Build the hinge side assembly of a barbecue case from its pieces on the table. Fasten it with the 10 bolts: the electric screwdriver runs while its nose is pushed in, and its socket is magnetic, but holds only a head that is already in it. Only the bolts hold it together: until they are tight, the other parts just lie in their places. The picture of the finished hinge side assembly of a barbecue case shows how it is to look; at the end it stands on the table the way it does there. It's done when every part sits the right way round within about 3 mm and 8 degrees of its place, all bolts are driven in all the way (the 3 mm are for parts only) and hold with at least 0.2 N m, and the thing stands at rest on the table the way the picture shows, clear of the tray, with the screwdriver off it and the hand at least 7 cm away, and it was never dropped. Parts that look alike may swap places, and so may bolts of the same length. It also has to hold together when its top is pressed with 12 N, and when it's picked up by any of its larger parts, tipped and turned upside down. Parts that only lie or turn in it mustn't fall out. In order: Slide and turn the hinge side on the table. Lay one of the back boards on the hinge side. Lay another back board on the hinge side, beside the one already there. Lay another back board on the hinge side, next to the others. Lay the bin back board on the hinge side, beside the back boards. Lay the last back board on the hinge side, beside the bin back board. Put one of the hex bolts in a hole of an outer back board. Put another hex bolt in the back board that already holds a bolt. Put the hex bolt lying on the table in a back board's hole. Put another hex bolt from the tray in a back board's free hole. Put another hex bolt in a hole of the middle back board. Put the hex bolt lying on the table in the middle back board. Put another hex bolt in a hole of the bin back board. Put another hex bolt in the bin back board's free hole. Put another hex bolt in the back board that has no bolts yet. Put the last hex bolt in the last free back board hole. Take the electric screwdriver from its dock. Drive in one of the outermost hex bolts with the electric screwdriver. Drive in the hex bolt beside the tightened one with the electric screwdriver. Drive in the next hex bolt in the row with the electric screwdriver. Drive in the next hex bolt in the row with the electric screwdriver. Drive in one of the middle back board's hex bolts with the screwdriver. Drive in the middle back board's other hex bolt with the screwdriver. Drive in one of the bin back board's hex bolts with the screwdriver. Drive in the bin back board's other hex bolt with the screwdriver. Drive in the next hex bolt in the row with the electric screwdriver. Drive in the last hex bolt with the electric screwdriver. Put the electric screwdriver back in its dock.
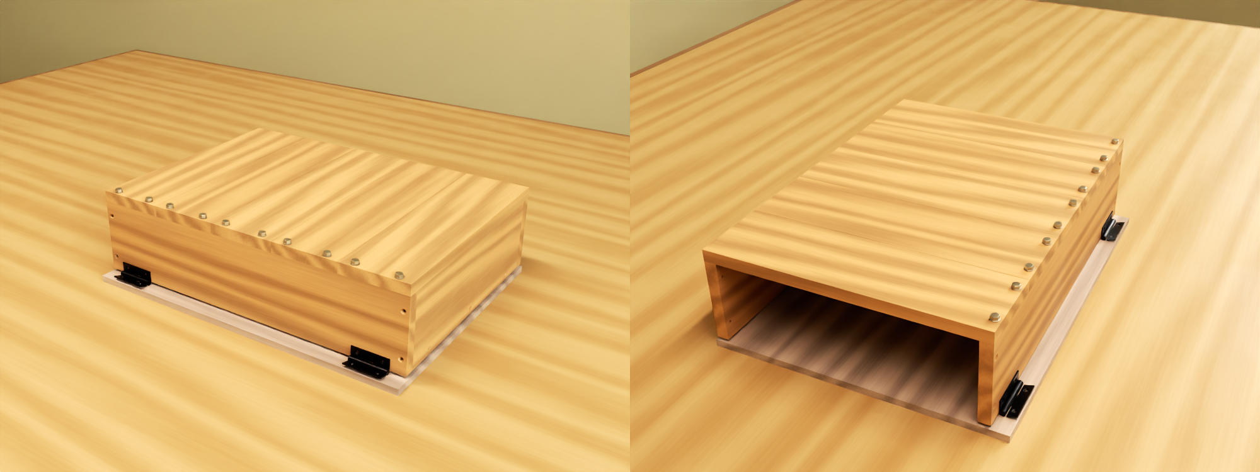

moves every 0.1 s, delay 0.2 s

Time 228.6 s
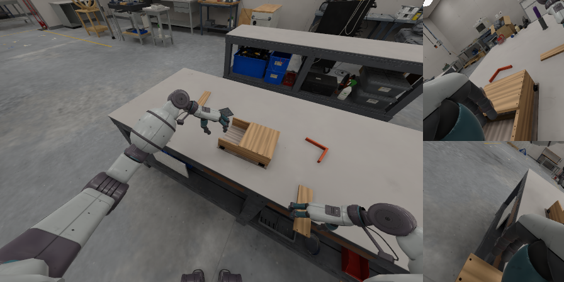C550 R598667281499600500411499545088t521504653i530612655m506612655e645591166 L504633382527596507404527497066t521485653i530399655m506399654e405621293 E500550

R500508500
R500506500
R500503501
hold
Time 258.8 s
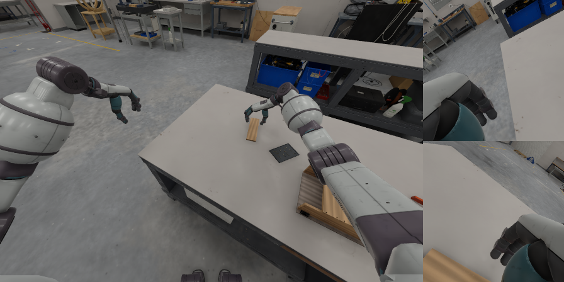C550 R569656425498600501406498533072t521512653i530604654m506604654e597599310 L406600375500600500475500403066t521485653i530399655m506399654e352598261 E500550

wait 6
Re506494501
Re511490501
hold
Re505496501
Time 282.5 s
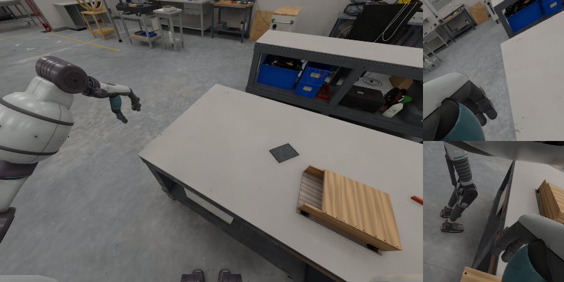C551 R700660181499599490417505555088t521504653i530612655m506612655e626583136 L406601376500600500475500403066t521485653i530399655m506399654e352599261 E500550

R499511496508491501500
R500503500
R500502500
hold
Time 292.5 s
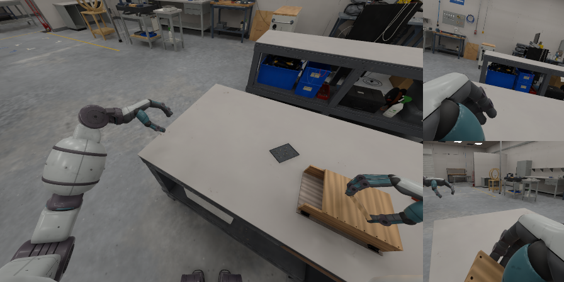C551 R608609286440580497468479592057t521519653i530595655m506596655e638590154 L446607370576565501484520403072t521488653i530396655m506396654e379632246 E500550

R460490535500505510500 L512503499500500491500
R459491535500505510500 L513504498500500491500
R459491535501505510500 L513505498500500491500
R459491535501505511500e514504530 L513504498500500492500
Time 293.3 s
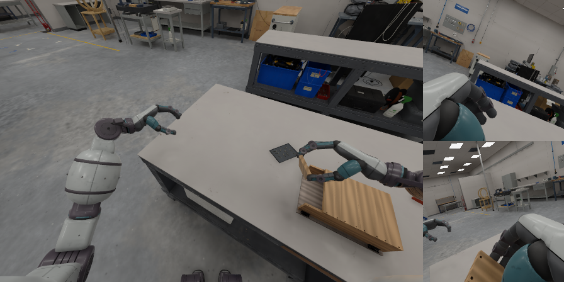C551 R574600313420560503485474595056t521519653i530595655m506596655e650592178 L457609369589545500489523403072t521488653i530396655m506396654e392641242 E500550

R458495533501503511500 L512504499500500492500
R457496533500502512500 L512504498500500491500
R457497532500502512500e510501551 L512505498500500491500
R459498531500502511500 L512504498500499492500
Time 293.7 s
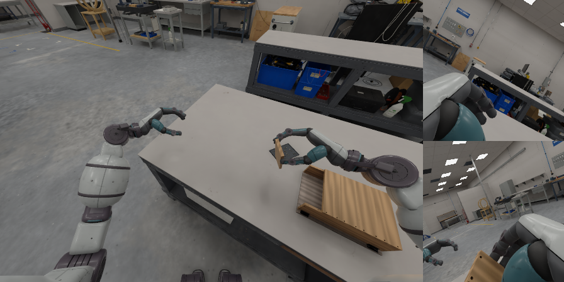C551 R556598327412546505491473596056t521519653i530595655m506596655e655594197 L462611369594534500491525403072t521488653i530396655m506396654e400646240 E500550

R462499529500502510500e493519543 L511503499500499493500
R461498529500501511500e471548536 L511503498500500493500
R458498530500500511500e461558536 L512504498500500492500
R455499532500500512500 L513505498500500491500
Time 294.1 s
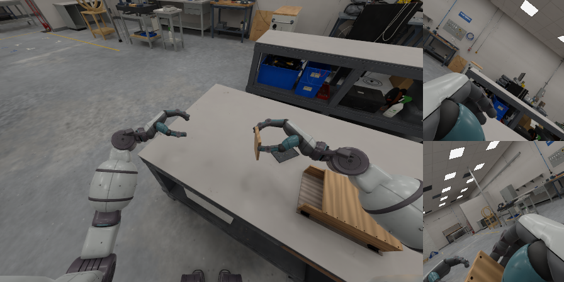C551 R539596339406533505496473596056t521519653i530595655m506596655e652603215 L467612368597524501495525403072t521488653i530396655m506396654e408649237 E500550

R454500533500499512500 L513504499500500491500
R453501532500499512500t502517498 L513503499500500492500
R453503530500498511500 L513504498500500492500
R454505527500498511500 L513504498500500492500
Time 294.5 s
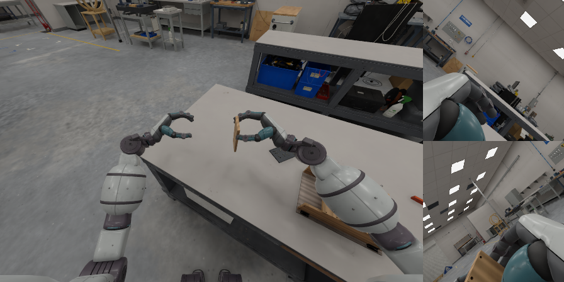C551 R520595351401516503498474596056t521519653i530595655m506596655e634623231 L473613368599513501498526403072t521488653i530396655m506396654e416652235 E500550

R455505525499498510500 L512504498500500492500e512504494
R463505520499499508500 L510503499500500494500e502502495
R474504515500499506500 L507502499500500496500e496500496
R486503508 L504501499
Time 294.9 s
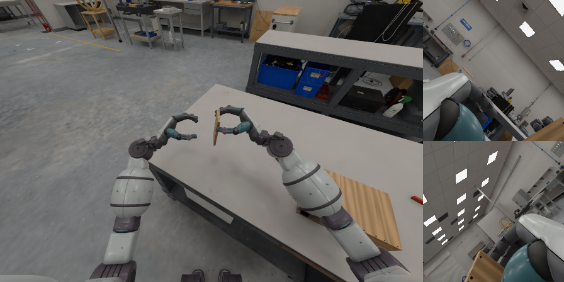C551 R503596360400502499498475597056t522519653i530595655m506596655e614636242 L478614367600502501500526403072t521488653i530396655m506396654e421653232 E500550

L502500499500500499500
hold
R501501500 L500500500
hold
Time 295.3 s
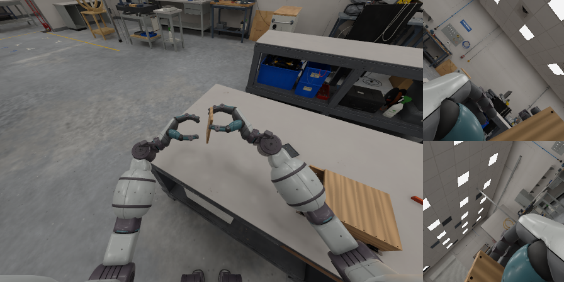C551 R499597363400499499499474597056t522519653i530595655m506596655e608639244 L479614367600500501501526403072t521488653i530396655m506396654e421653232 E500550

Rt501517498
hold
hold
hold
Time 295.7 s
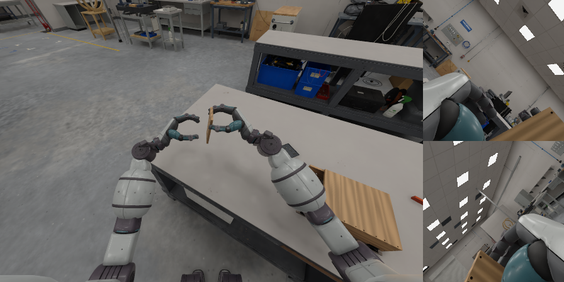C551 R499597363400499499499474597056t522519653i530595655m506596655e608639244 L479614367600500501501526403072t521488653i530396655m506396654e421653232 E500550

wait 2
L501500500
L507499499500499502500
L514499499500498504500
L521499499500496507500
L525499499500496507500
L523499499500497505500
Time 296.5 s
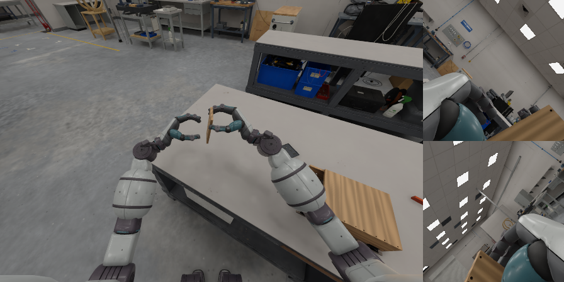C551 R499597363400499499499474597056t522519653i530595655m506596655e609639244 L482614367600504503502526403072t521488653i530396655m506396654e421653232 E500550

L519500500
L513500501e497499502
L509500501
L504500500e492498502
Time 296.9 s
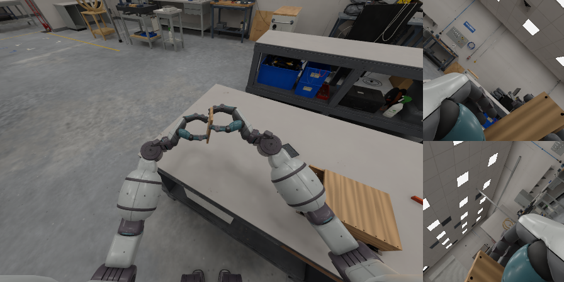C551 R499597363400499499499474597056t522519653i530595655m506596655e608639244 L491614367599510506503526404072t521488653i530396655m506396654e422653232 E500550

hold
hold
hold
hold
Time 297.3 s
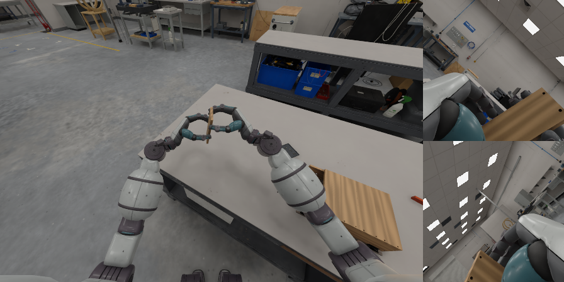C551 R499597363400499499499474597056t522519653i530595655m506596655e609639244 L493614367599510506503526404072t521488653i530396655m506396654e420653232 E500550

Lt500498500i500502500m500501500
Rt500517498 Lt500495500i500505500m500504500
hold
Lt500495500i500505500m500505500
Lt500496500i500505500m500504500
Rt502518498 Lt500496500i500505500m500504500
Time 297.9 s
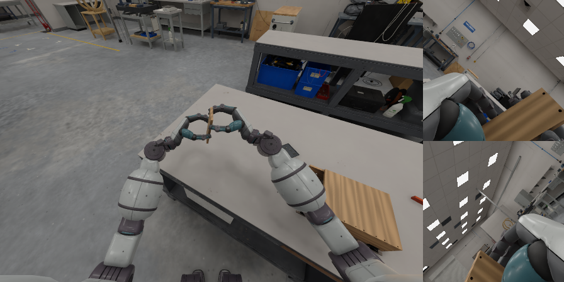C551 R499597363400499499499474597056t521518653i530595655m506596655e609639244 L493614367599510506503526404063t521483653i530401655m506400654e420653232 E500550

Lt500501500i499500500m500504500
Lt501496500i500503500m500501500
Lt501489499i500507499m500502500
Lt501482498i500510499m500503500
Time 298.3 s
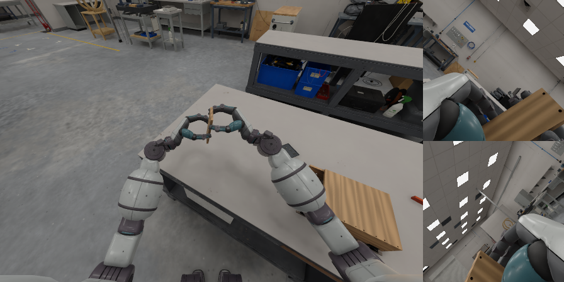C551 R499597363400499499499474597056t521519653i530595655m506596655e609639244 L493614367599510506503526404059t521482653i530404655m506403654e420653232 E500550

Lm500504499
Lt501483498i500512499m500506499
Rt501516498i499490498 Lm500507499
Rt500507499i500496499m500497499
Rt500499500i501500500m500501500 Lm500506499
Ri500501500 Lt501482497
Rm500501500
Rt501500500i500501500m500501500
Rt500499500i500502500m500502500 Lt501483498
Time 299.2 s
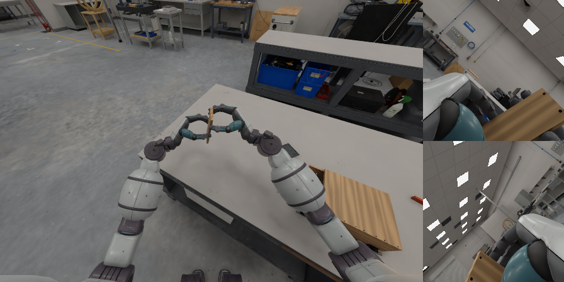C551 R499597363400499499499474597061t521516653i530597655m505597655e609639244 L493614367599510506503526404057t521481653i530404655m506404655e420653232 E500550

Rt500495500i500507500m500506500
Rt500493500i500508500m500507500
Rt500495500i500506500
Rt500499500i500502500
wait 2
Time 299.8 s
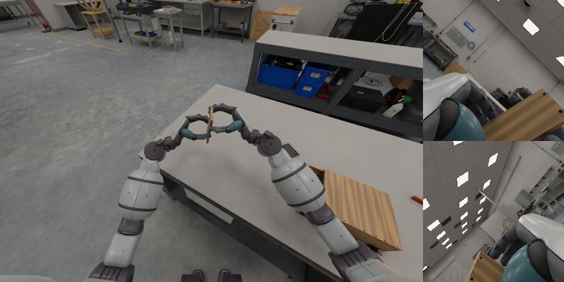C551 R499597363400499499499474597073t521511653i530605655m505605655e608639244 L493614367599510506503526404057t521481653i530405655m506404655e420653232 E500550

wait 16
R503500500 L498500500
R508500500 L494500499
R516500500 L490500498
R525500500 L489500497501502501500
R533499499500500499500 L496501495504504503500
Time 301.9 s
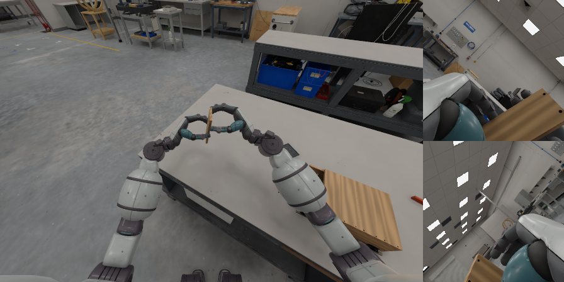C551 R503597363400499499499474597073t521511653i530605655m505605655e609639243 L491614366599510506504526404057t521481653i530405655m506404655e419653232 E500550

R540499498500500497500 L510502492507507504500
R546499496500500494500e531483487 L524505489508509505500
R552500494500500491500 L533506487509510507500
R555499492500500489500 L537507487510511507500
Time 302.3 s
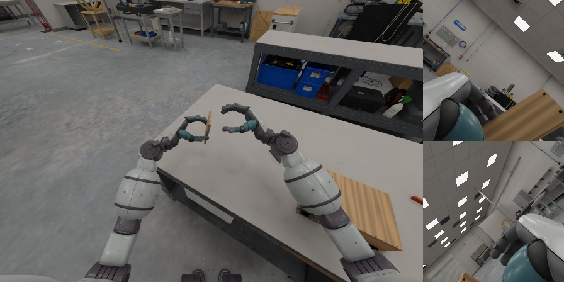C551 R518597362400504499498474597073t521511653i530605655m505605655e617635237 L494615363599515499494534406057t521481653i530405655m506404655e418652233 E500550

R554498491500499488500 L538506487511511507500
R554498491500499487500e542464485 L537507487511512507500
R554499491500499486500 L536508487511512507500
R554499491500500486500 L537507487511511507500
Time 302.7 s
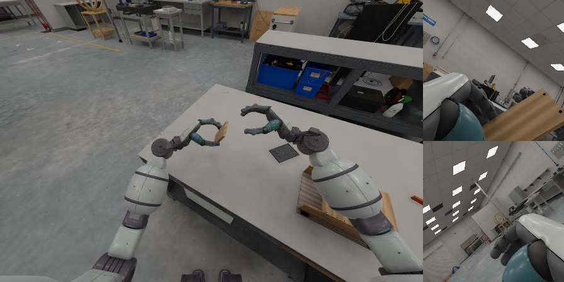C551 R540597359402520499494475597073t521511653i530605655m505605655e634623231 L508619357596526487476546414057t521481653i530405655m506404655e420652239 E500550

R554500491500500487500 L538506486510511507500
R554499492500500487500 L538505485510511507500e495493524
R552499493500499486500 L537505485511511507500e491491526
R552499493500499486500 L536506486511511507500
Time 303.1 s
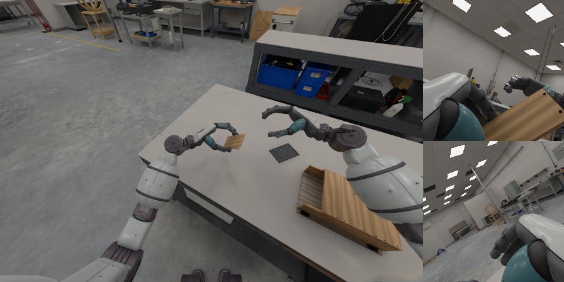C550 R563597355408538499490476597073t521511653i530605655m505605655e647609224 L524622351590537477459555427057t521481653i530405655m506404655e422651247 E500550

R553499492500499486500 L537506486510511507500
R554499490500500487500 L538507486510511507500
R554498490500500487500e517469486 L539505486511511507500e505491528
R553499491499500486500 L538506486511511507500e499487533
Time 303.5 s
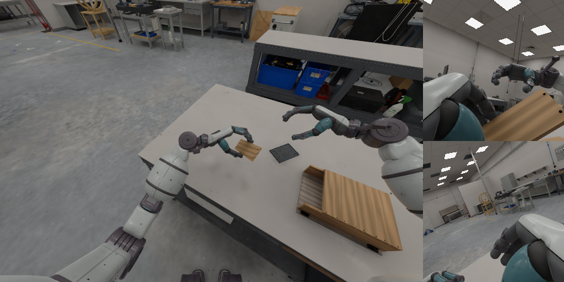C551 R585598352416555499485478596073t521511653i530605655m505605655e655597218 L539625345581550470443559443057t521481653i530405655m506404655e424648256 E500550

R552499491499500486500 L537506487511511507500e501486534
R552500491500500486500 L537507486510511507500e502484536
R553500490500499486500 L538506486510511507500m501506498e507483535
R554499491500499486500 L538507486511511507500
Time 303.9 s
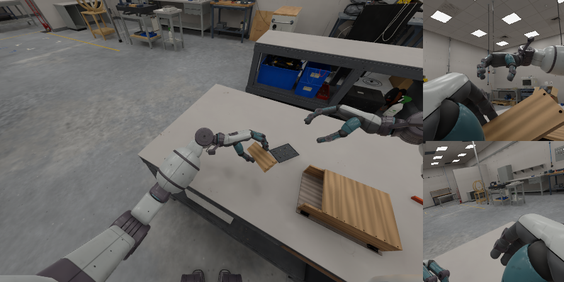C551 R607598348428570500481481596073t521511653i530605655m505605655e661587212 L554628339571562466429560463057t521481653i530405655m506404655e425643270 E500550

R554500491499500486500 L539506485511511506500t501482498
R554501491499500486500 L538507485511511507500
R553500491500500486500 L538506485511511507500
R553500492500500486500 L538506484511511507500
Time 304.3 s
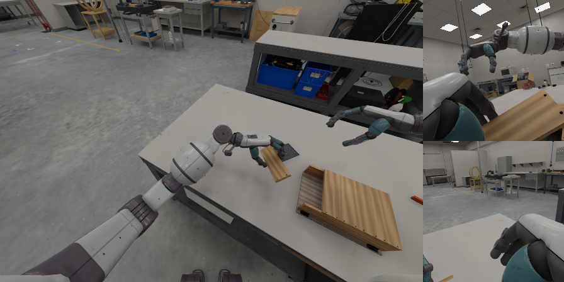C551 R629598344443582499478485596073t521511653i530605655m505605655e662581210 L569632333559574467419557484057t521481653i530405655m506404654e433638281 E500550

R553501492500500486500e505487498 L538506483510511507500
R553500492500500486500 L538506484511511507500
R552501491500500486500 L538506484511511507500
R552501491499500486500 L538506484511511507500
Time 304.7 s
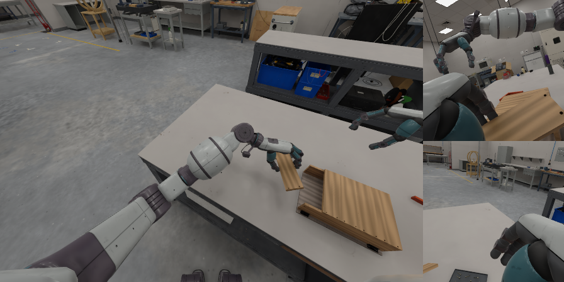C551 R652598341459591500475489596073t521511653i530605655m505605655e664577208 L584635327546584470413550505057t521481653i530405655m506404654e446632290 E500550

R553501491499500486500 L538505484511510507500e530474526
R553501491500500486500 L538506485511510506500e525464535
R553502490500500486500 L538506485511511506500e526457538
R552502491500500486500 L537507484510511506500e530456535
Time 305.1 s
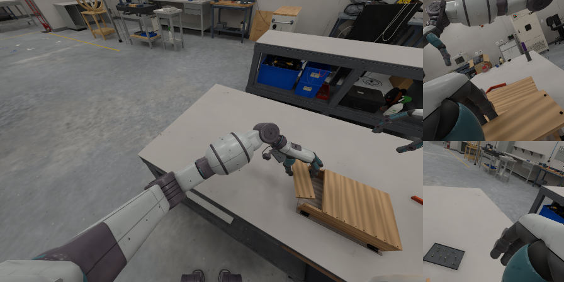C551 R674599337476597500474494596073t521511653i530605655m505605655e665574208 L599639321533592478411538526057t521481653i530405655m506404654e458622301 E500550

R550502492500500486500 L536507484510510506500e533454531
R543501493500500488500 L531506487509508506500e531459524
R531500494500500491500 L523504491506506504500e525469515
R518500496500500494500 L513502495504504502500i499511498
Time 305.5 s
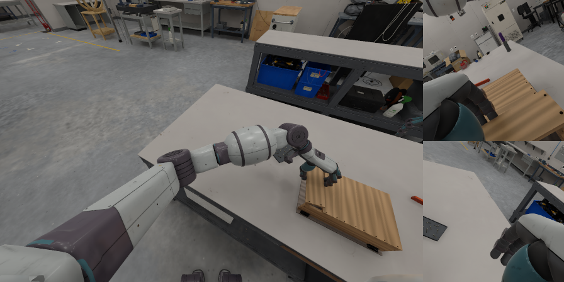C551 R694600334494600500473498596073t521511653i530605655m505605655e666570209 L613642315522597487413525543056t521481653i530405655m506404654e471604313 E500550

R508500499 L505500498
Lm500505499
hold
hold
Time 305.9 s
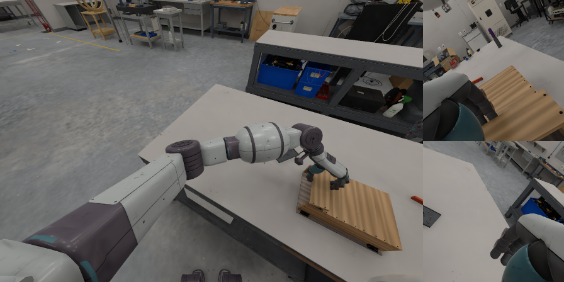C551 R700600333499600500473499596073t521511653i530605655m505605655e667570209 L617643314519598490415522547056t521481653i530405655m506404654e476600315 E500550

hold
hold
hold
hold
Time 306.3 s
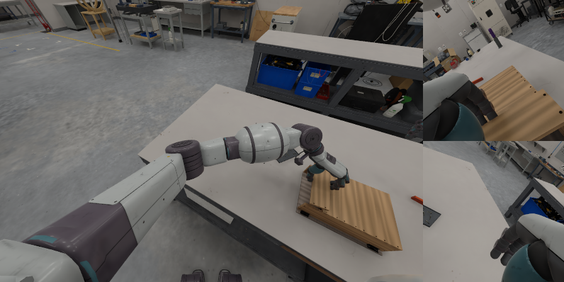C551 R700600333499600500473499596073t521511653i530605655m505605655e666570209 L617643314520597490415522547056t521481653i530405655m506404654e476600315 E500550

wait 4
L499502501499500500500e500496502
L499505502e500494504
L498509504499501501500e500494504
L498512504498501501500e500496503
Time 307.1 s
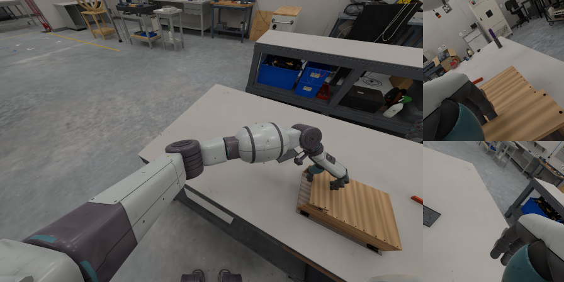C551 R700600333499600500473499596073t521511653i530605655m505605655e666570209 L617644314519597489415522547056t521481653i530405655m506404654e475599315 E500550

L499510503e500495503
L500507501e499494503
L500503500
hold
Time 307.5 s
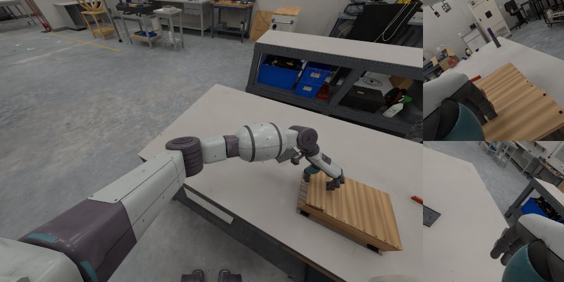C551 R700600333499600500473499596073t521511653i530605655m505605655e666570209 L616648315519597487415523547056t521481653i530405655m506404654e476597316 E500550

hold
hold
L500500500
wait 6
L499500500
L499500501
L499501501
L499502501
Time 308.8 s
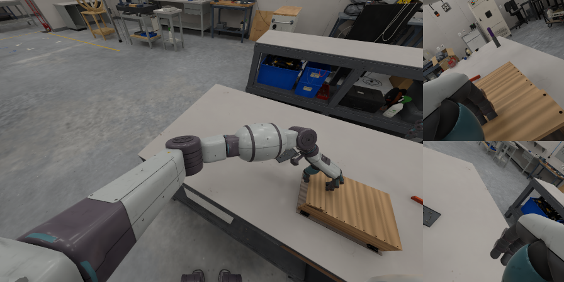C551 R700600333499600500473499596073t521511653i530605655m505605655e666570209 L616648315519597487415523547056t521481653i530405655m506404654e475597317 E500550

L500502500
L500502500i500511498
L500502500
L500503500
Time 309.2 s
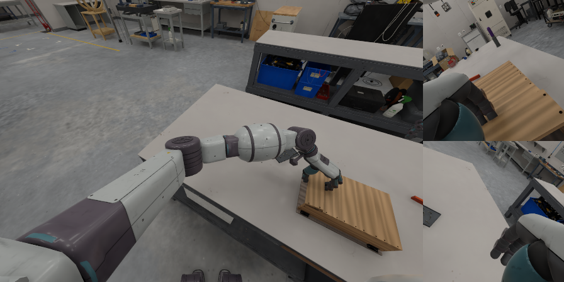C551 R700600333499600500473499596073t521511653i530605655m505605655e666570209 L616649315519597487415523547056t521481653i530405655m506404654e476597316 E500550

L500503500m499505499
L500503500
L500503500
L500500500
